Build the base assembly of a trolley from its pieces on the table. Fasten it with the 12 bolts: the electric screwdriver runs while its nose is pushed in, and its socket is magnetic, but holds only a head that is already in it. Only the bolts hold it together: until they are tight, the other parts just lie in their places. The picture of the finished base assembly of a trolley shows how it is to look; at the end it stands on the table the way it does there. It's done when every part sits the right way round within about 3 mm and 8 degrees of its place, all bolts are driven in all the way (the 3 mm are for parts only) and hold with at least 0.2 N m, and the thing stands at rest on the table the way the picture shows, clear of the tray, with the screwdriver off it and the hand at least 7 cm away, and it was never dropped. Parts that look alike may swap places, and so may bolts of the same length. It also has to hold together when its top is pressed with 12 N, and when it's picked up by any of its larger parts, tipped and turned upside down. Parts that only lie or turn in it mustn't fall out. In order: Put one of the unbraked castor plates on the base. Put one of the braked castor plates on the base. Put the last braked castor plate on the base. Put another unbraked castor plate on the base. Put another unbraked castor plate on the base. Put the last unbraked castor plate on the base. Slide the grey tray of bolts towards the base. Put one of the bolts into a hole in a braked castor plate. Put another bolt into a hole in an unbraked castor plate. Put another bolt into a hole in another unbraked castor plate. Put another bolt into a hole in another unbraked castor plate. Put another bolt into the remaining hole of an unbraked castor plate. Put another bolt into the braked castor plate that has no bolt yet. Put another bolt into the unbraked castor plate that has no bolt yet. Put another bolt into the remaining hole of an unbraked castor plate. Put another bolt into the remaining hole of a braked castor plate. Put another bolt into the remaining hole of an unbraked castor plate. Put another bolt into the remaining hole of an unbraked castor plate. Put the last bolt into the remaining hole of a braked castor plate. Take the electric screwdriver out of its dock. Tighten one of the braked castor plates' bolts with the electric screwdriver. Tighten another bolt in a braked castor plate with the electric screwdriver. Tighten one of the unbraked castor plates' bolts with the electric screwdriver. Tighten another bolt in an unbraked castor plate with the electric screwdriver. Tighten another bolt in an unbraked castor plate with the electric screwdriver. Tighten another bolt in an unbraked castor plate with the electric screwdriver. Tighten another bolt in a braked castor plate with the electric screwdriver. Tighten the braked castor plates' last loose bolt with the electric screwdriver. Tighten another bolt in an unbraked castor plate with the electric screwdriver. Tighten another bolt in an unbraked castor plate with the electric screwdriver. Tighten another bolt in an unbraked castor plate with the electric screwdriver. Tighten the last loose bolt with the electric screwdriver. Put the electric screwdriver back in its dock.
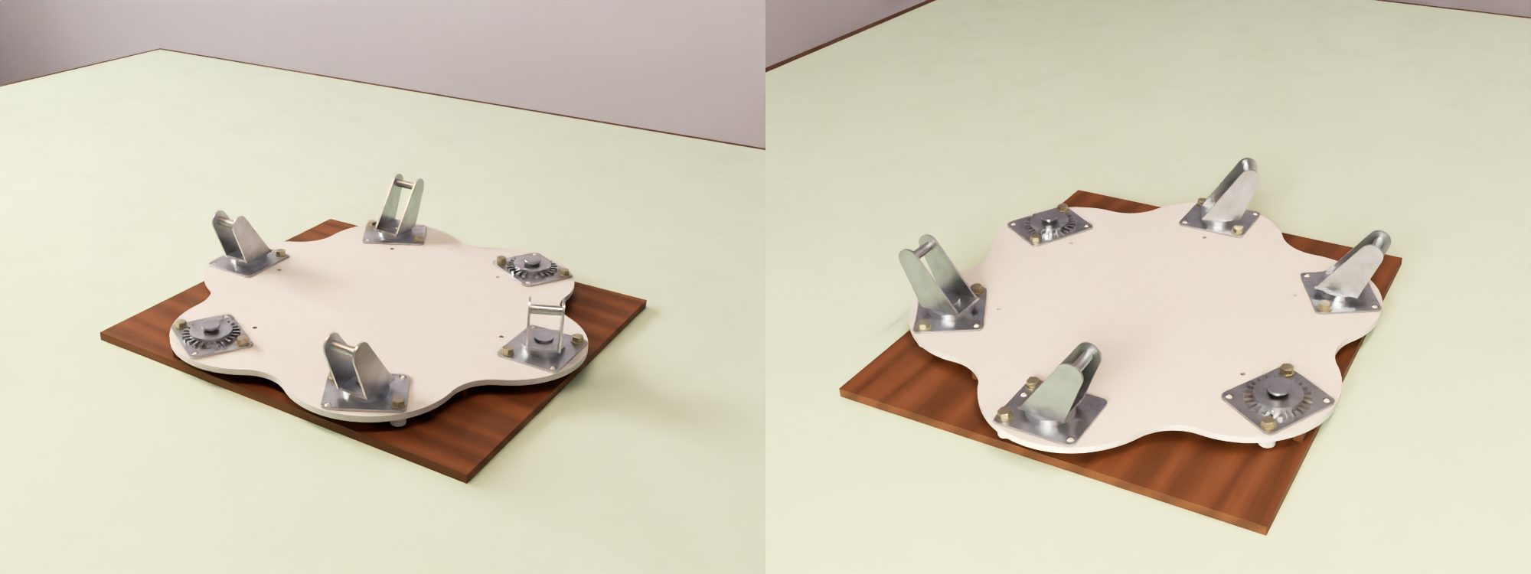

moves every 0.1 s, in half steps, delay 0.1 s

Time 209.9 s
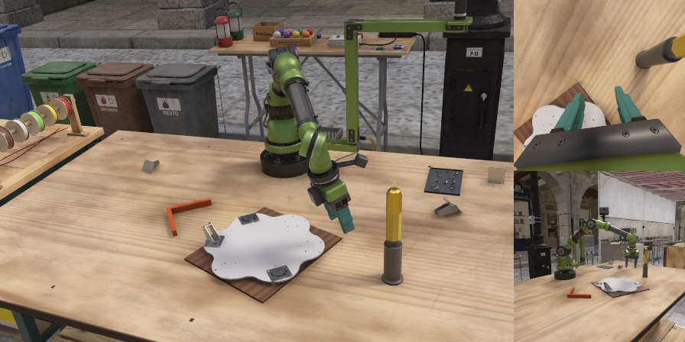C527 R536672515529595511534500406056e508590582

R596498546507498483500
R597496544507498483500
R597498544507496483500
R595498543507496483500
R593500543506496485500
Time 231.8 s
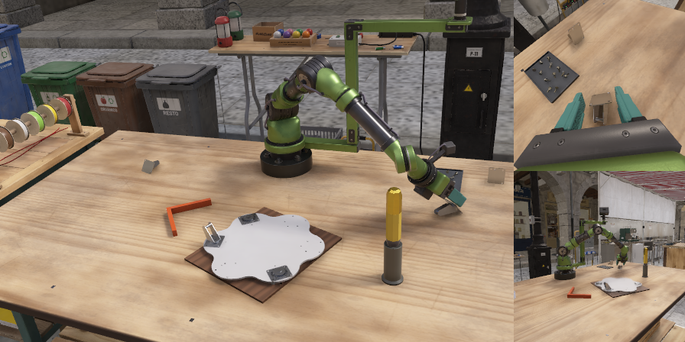C527 R608684549565570531543500410056e525600577

R500508500
hold
hold
R500500500501500498497
hold
R500500500500500500500
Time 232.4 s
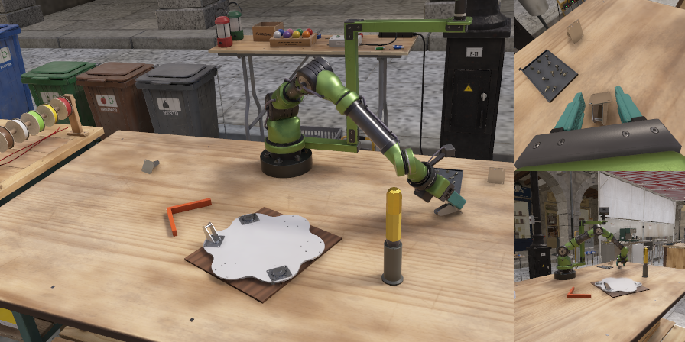C527 R608685549565569531543500410053e525601576

R502500501500500500497
hold
R500500500500500500497
hold
R500500500500500500497
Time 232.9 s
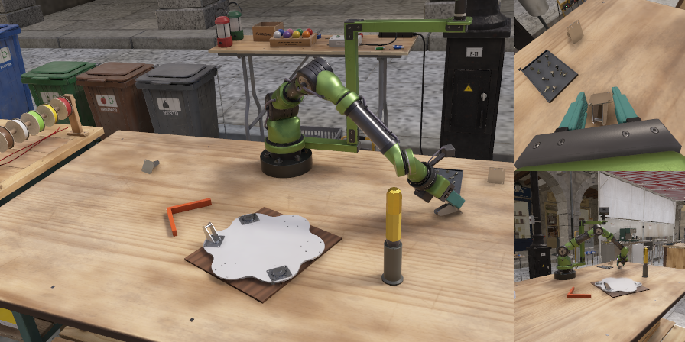C527 R608685549565569531543500410047e525601576

hold
R500500500500500500497
hold
R500500500500500500497
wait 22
R499500502499500502500
R497498503499500504500
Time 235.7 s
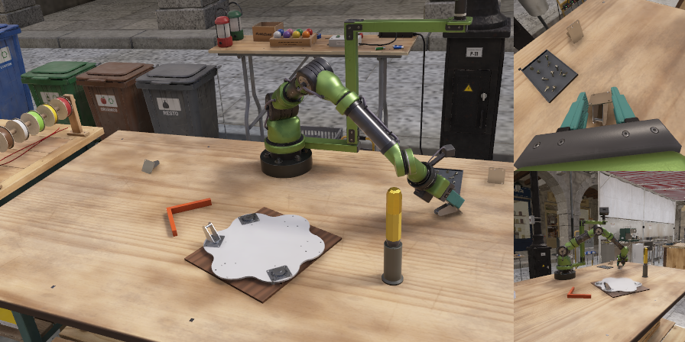C527 R608685549565569531543500410043e525601577

R490494509492500514500
R483492515488500525500
R476490523482500536500
R470490527478500545500
R466490532477500549500e536452568
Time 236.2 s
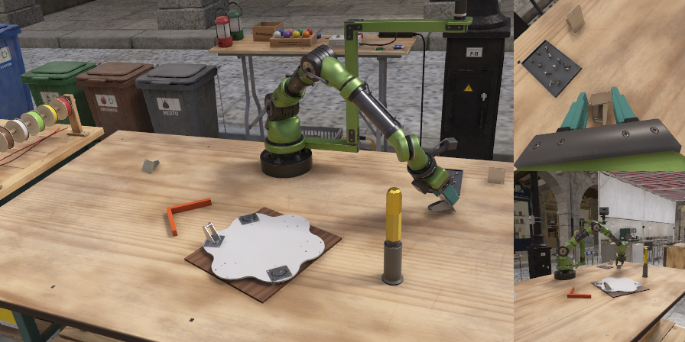C527 R604683553549584523543499410043e532590588

R466492532477500549500e529464558
R466496532477500549500e529474552
R465498534476500551500e528484543
R463502533476500551500
R462508530476500551500
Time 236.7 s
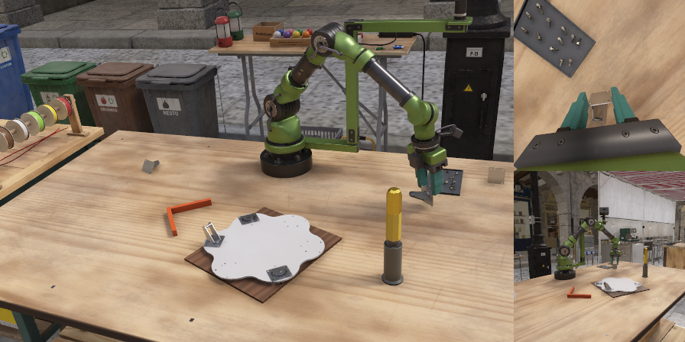C527 R594682562505600502543500410043e539584601

R463514529477500549500
R466516526478500545500e520530478
R473516520482500536500e518530477
R483512511489500523500e515524482
R491508505495500513500
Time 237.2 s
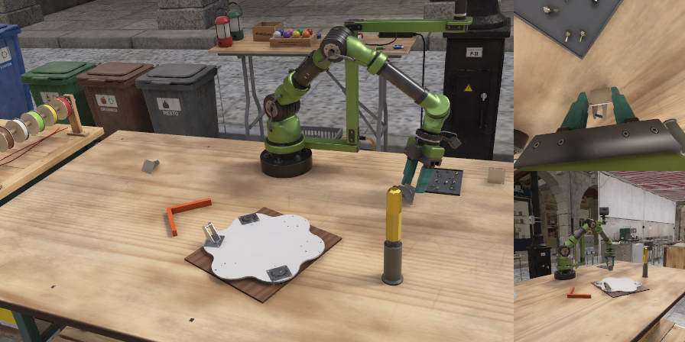C527 R586686569467593484543500410043e544589597

hold
hold
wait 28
R497504501500500500514
R497504501500500500513
hold
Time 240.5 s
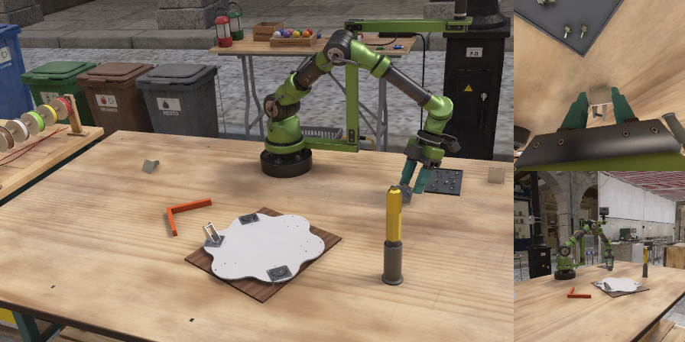C527 R585686569463591482543499410043e544590598

hold
hold
hold
hold
hold
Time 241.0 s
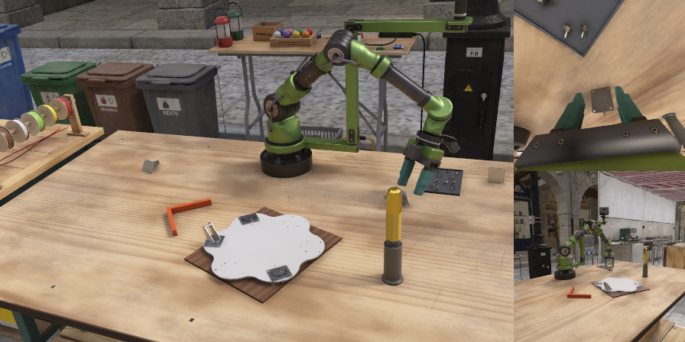C527 R585686569463591482543500410056e544590597

hold
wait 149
R500498500
R500496500e492500493
R500492500501500498500
R500488500505500493500e477492489
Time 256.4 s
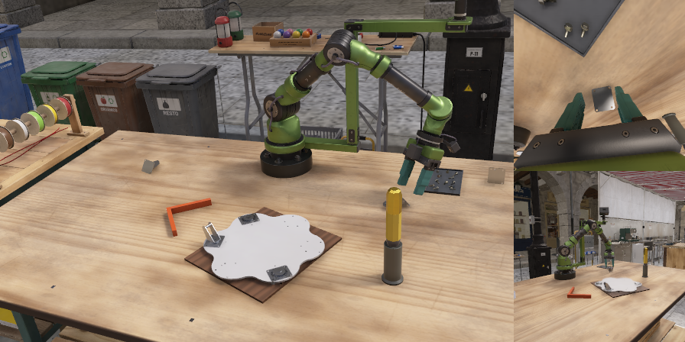C527 R585686569464591482543500410056e543590596

R500482500508500486500
R495482496511500477500
R493484495515498467500
R490490494520498460500
R488494493523498457500
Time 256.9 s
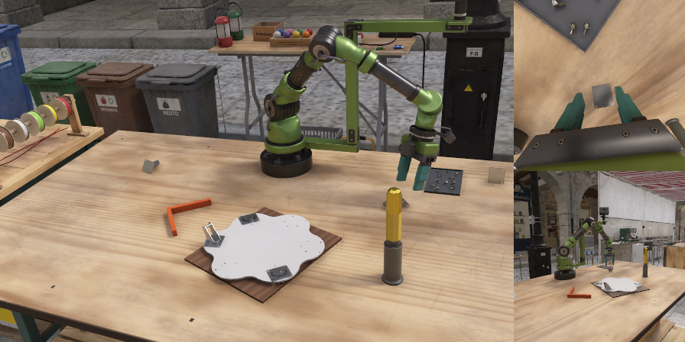C527 R584682569483598491544500410056e528584593

R486494492524498456500
R486494492522498455500
R485496490522498455500
R485498490524498456500
R487500490523498457500
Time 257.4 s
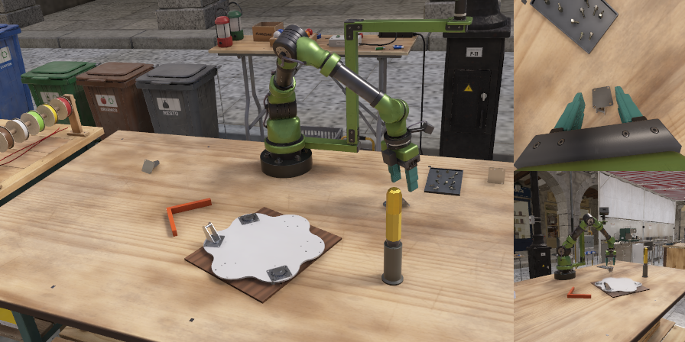C527 R580681566525596512546499411056e504585586

R488502493522498461500
R491504494517500468500
R493506495511500477500
R496508499508500486500
R498508499
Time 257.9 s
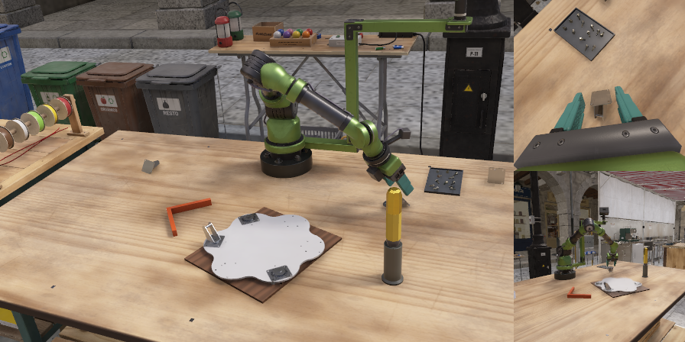C527 R578682565551582526546499411056e487596579

hold
hold
hold
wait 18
R500504500
R500508500
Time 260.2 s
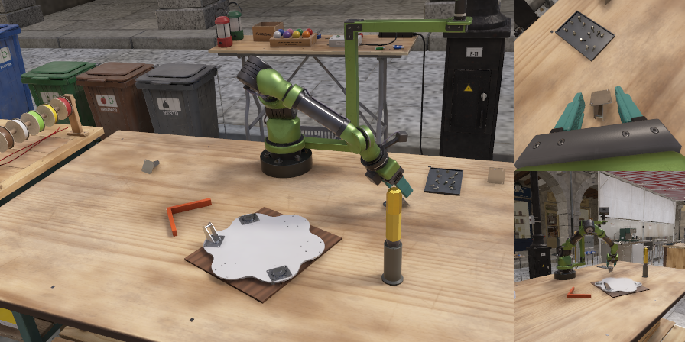C527 R578683565552581527546500411056e487596578

R501512503
R500516504e497514492
R501514503
R500508500
hold
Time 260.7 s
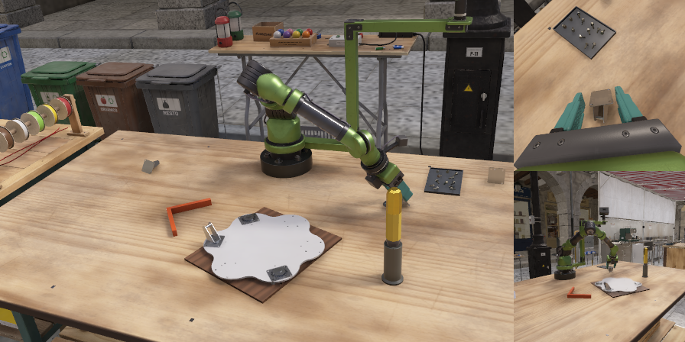C527 R578686565552581527546500411056e487599577

hold
R500500500500500500497
hold
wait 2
R500500500500500500497
hold
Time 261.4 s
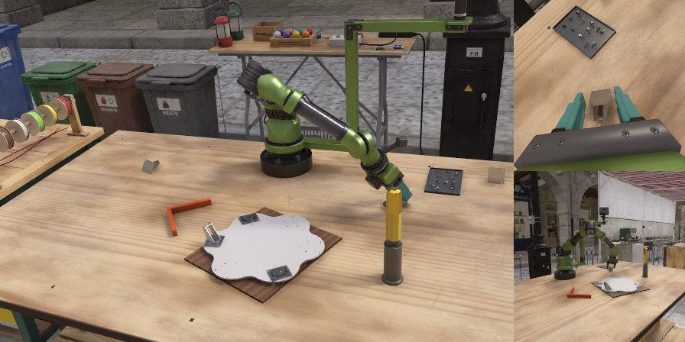C527 R578686565552581527546500411050e487599577

R500500500500500500497
hold
R500500500500500500497
hold
R500500500500500500497
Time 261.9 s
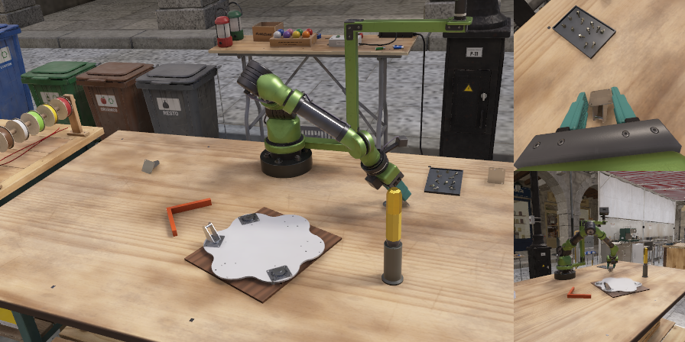C527 R578686565552581527546500411044e487599577

hold
R500500500500500500497
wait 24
R500498500
R500494500498498506500
R500492500492492514500
R500492500486486525500
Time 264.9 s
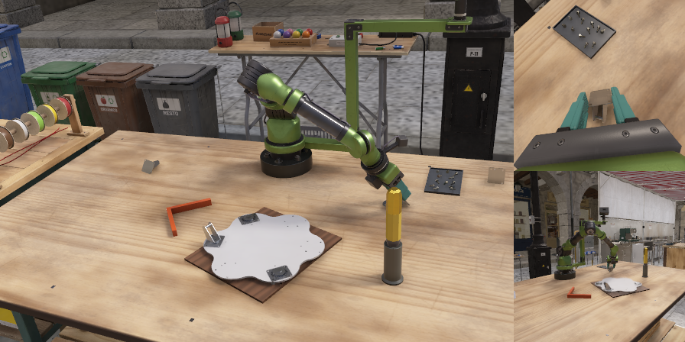C527 R578685565549583526547500412043e490596578

R501492503481480531500
R501494503475478535500
R499498502473476537500
R497498501472476534500
R497500501470478533500
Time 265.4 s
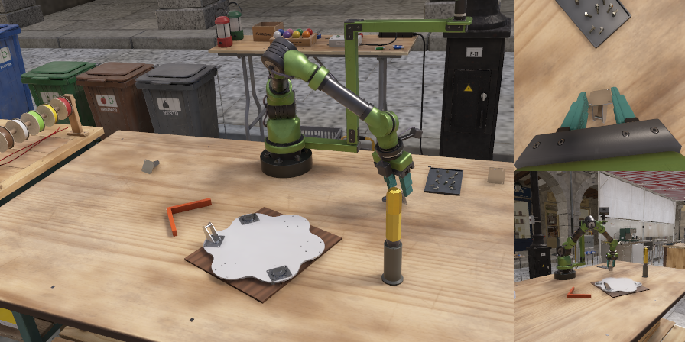C527 R578684566518597514564500423043e510585586

R497502501470478533500
R499504502469476531500
R498504499467476530500
R498504499465478529500e553494529
R499506497464478527500
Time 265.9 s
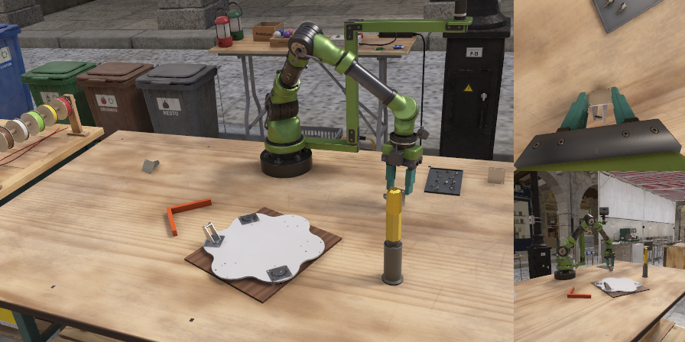C527 R577685565488598485579500438043e526582594

R497508497463476524500
R496508499462476521500e542506519
R498508499462478520500e535514505
R500508500467480517500e531518497
R498504499476486512500
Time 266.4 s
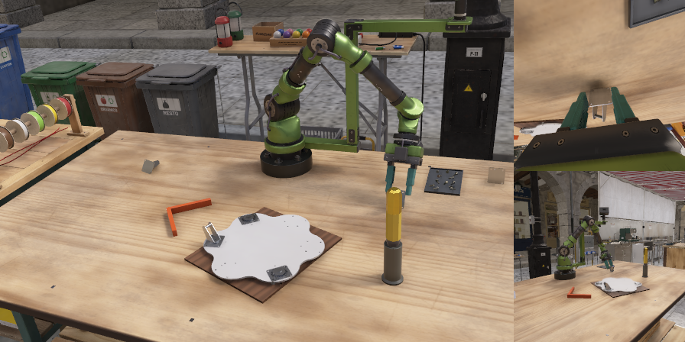C527 R576687565475583450590500456043e537584598

R498502499484492507500e513508499
hold
hold
hold
hold
hold
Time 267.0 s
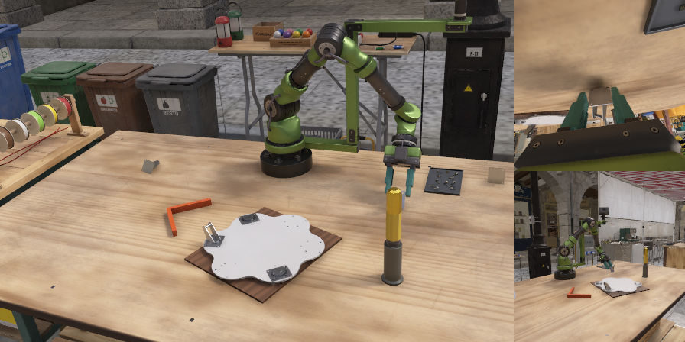C527 R576687565475577441592500461043e538585598

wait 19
R502502501500498500500
R503504503503498499500e495504490
R503508508509500495500
R504512512518502492500
R505518515525500491500
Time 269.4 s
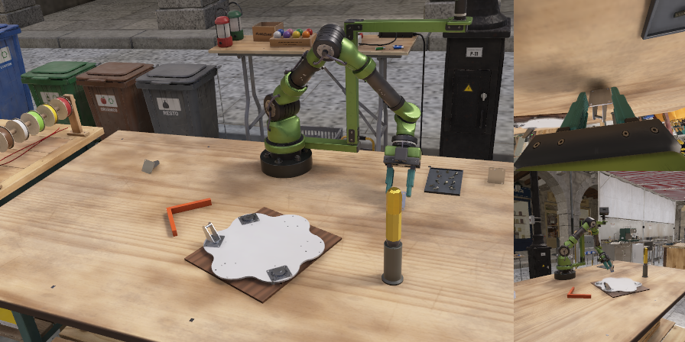C527 R577689566478581446592500461043e536586596

R505520515530500488497
R503520514534500485500
R504520512536500484500
R505516510531500486500
R503508508523500492500
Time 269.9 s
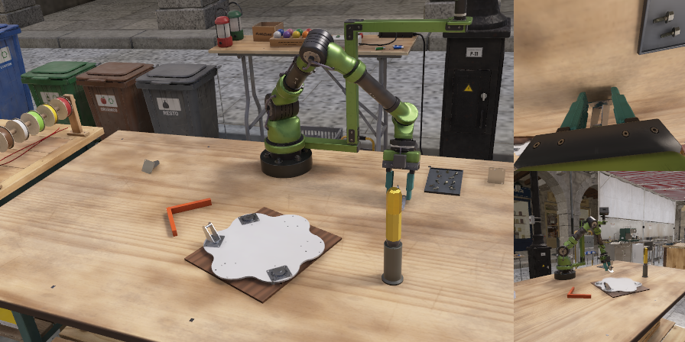C527 R578693570489595472592500461043e526587588

R502504505512500496500
R502500501505500498500
R500500500
hold
hold
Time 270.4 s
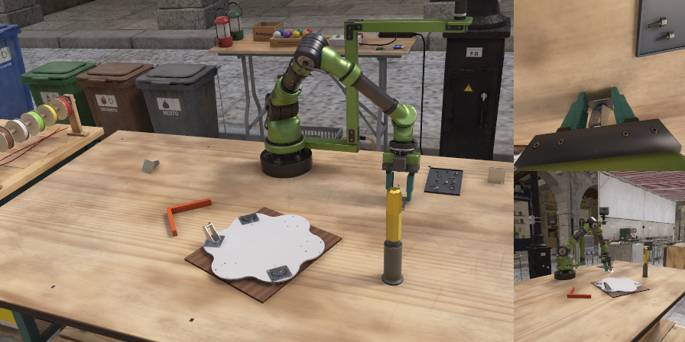C527 R578694571491597478592500461043e524588587

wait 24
R500500500500500500515
R500500500500500500513
hold
hold
hold
hold
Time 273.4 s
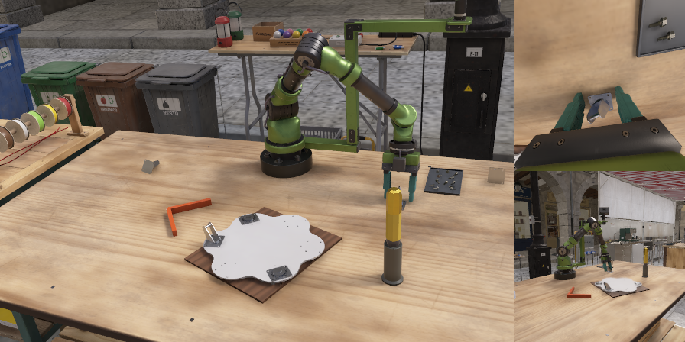C527 R578694571491597478592500461056e524588587

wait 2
R501498498502496501500
R499496497504490500500
R496494494510482497500
R493494491517470494500e455508478
R492494486522460494500
R489496483523458496500
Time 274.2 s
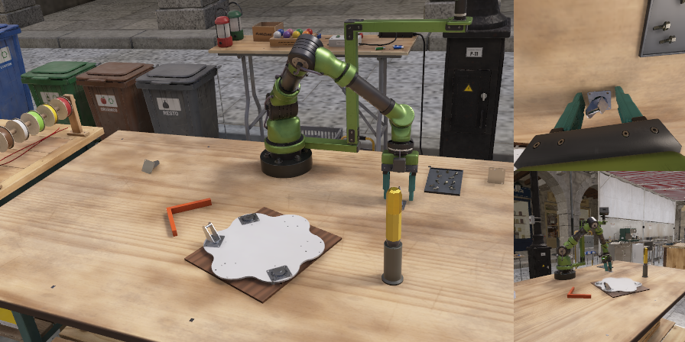C527 R577693569497599486598500478056e516589583

R491496486520462499500
R493496491515472500500
R496496494509484499500
R497498497504494501500
hold
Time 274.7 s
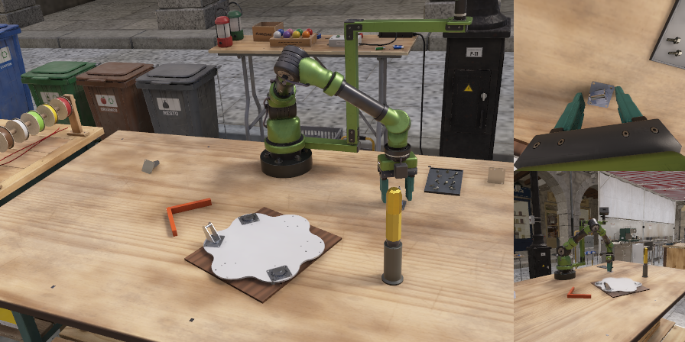C527 R576692566500600500600500504056e511593579

R500500500500500500500
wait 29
R500500500500500500460
R502500501500500500460
R502500501500500500460
hold
R500500500500500500460
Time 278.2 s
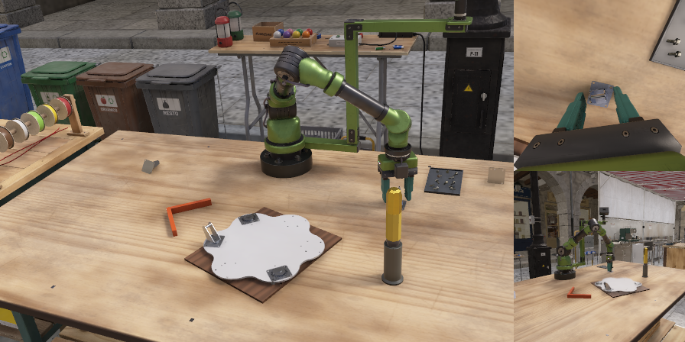C527 R576692566500600500600500504037e511593579

R500500500500500500473
hold
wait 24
R500496500
R497492501
R492480499500508500500
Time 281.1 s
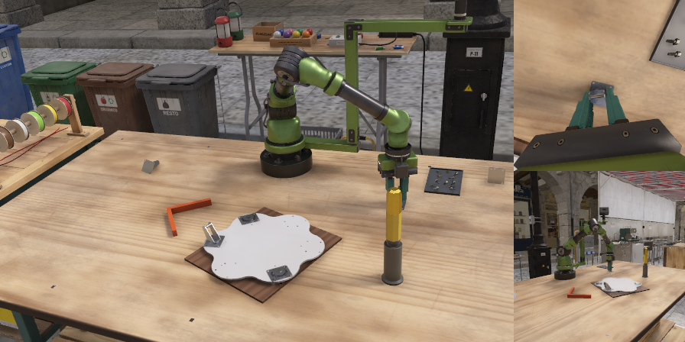C527 R576691566500600500600500504026e511592579

R484466496500518500500
R468454494500532500500e465472523
R452448490500544500500
R437450486502556501500
R426456482502562501500
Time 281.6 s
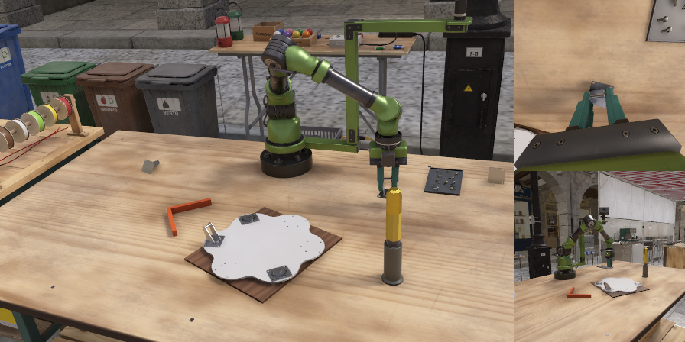C527 R565679564500600500596500471026e501584587

R414470477500566500500
R406484476500568500500e450472545
R402490477502568501500
R401490474502566501500
R399490473500566500500
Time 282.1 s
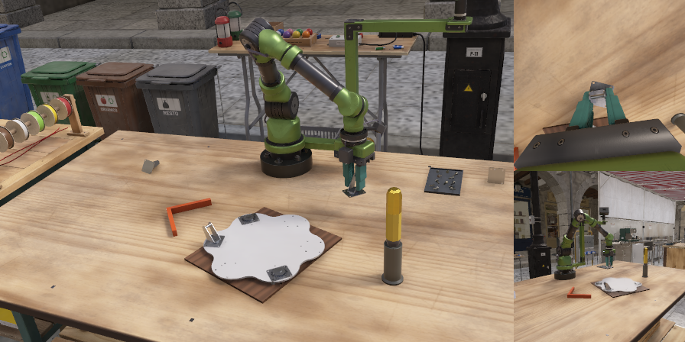C527 R541674558501600501560500420026e489576600

R400490476500568500500
R402494477500568500500
R406498476500566500500e479494526
R415508475500564500500
R425524477500562500500
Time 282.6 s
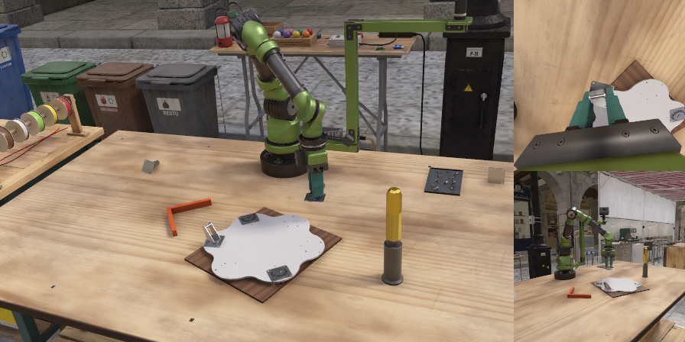C527 R515673552501600500502500400026e483573608

R442538484499554502500
R459546490499542502500
R477546493500528500500
R488540497500516500500
R496524499
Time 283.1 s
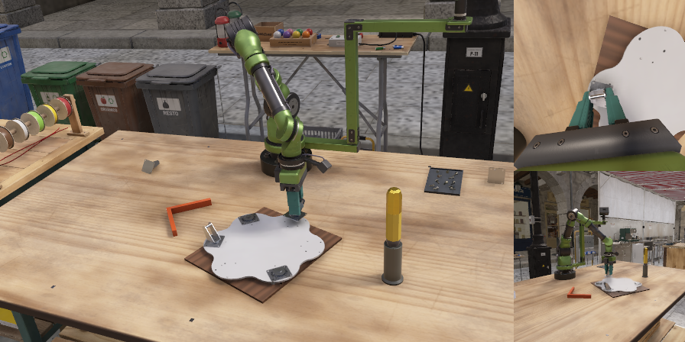C527 R505684549501600500468500405026e481577603

R500512500
R500504500500500500500
hold
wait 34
R502502501
hold
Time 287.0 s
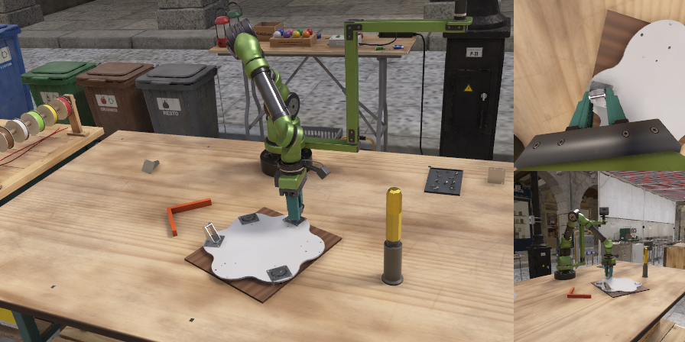C527 R505686549501600500467500406026e481577602

R500504500
R500504500
R500504500
hold
R500502500
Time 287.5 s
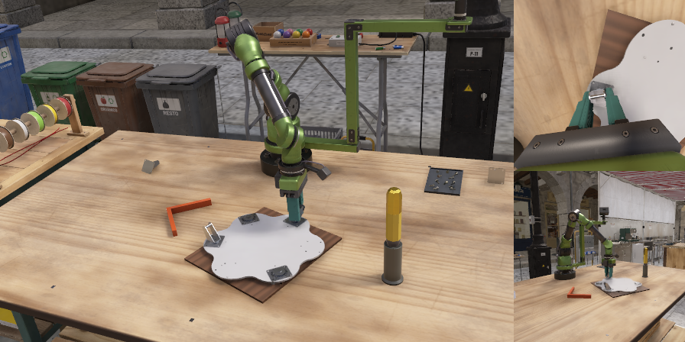C527 R505687549501600500467500406026e480578601

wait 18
R499502502500500500514
Re494502500
hold
hold
R501500498
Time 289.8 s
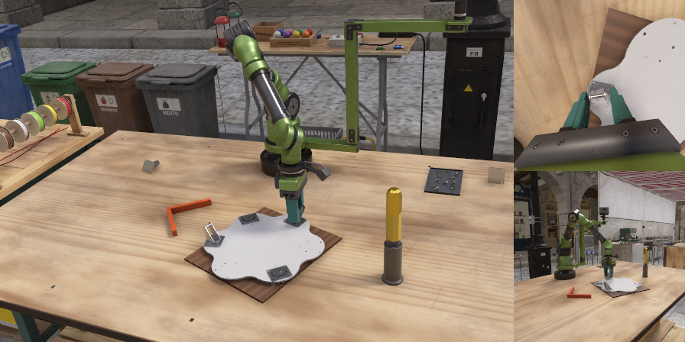C527 R505688549501600500467500406040e480578601

hold
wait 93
R500496500
R500488500
R499474502
R497460503500498500524
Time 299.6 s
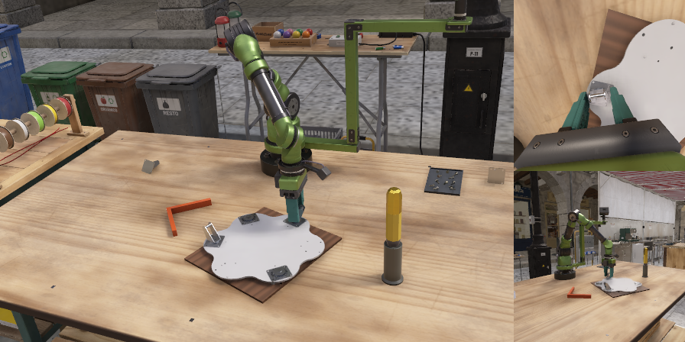C527 R505686549501600500467500406040e480577603

R485450505500494500500
R470446510500490500500
R449454516500486500500
R432468521502480501500e486486548
R417484526502476501500
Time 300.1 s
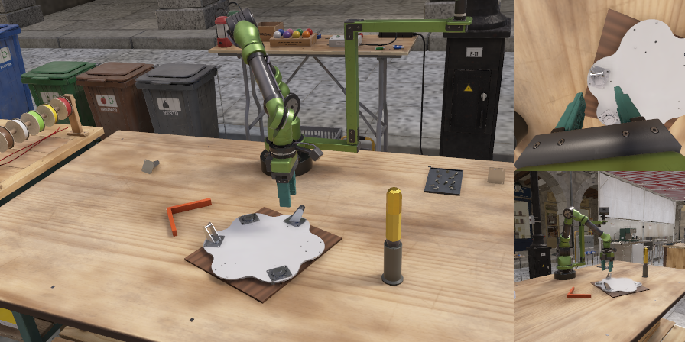C527 R497673552501600499476500403064e480571615

R406494527500476500500
R402500530500476500500
R403502535502474501500e474502535
R403504539502474501500
R406504543500474500500e491498529
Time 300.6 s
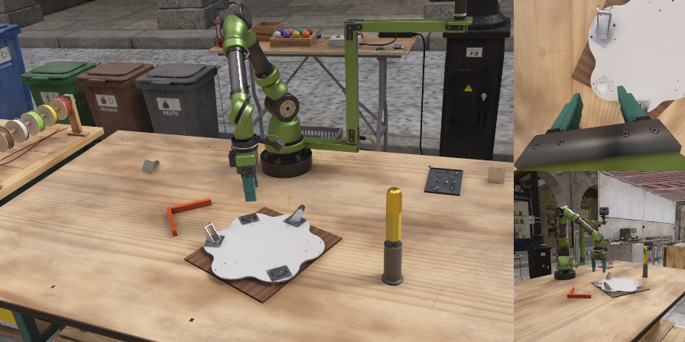C527 R472672560501600500499500400064e474571625

R408502548500476500500e511492521
R411500551501476503500e518490515
R415498553501474503500e515492512
R419498554499474502500e512494509
R418500560499474504500e510496506
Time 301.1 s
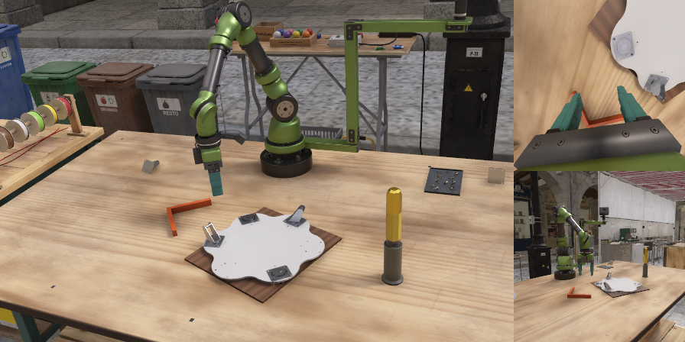C527 R448672573501600500521499402064e477569630

R419502565500476506500e509496506
R420502567500476506500e505498504
R424502569497476507500e503498503
R427502570496476509500e502498505
R431500572496478509500e500500504
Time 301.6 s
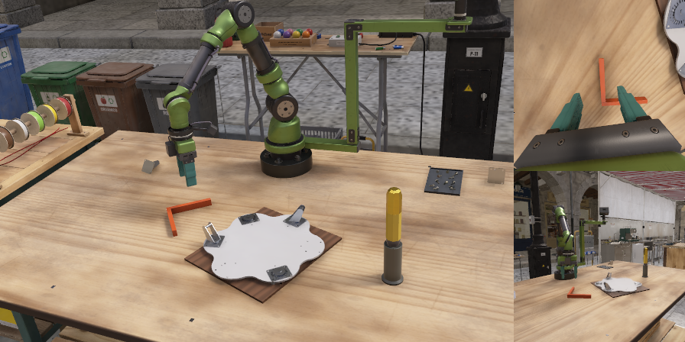C527 R427673591496600497542499409064e478568631

R434498575496478509500e498500506
R437498578496476509500e493502506
R440500582496476509500e489504506
R446502584495478507500e484506507
R446502588494478509500e479508509
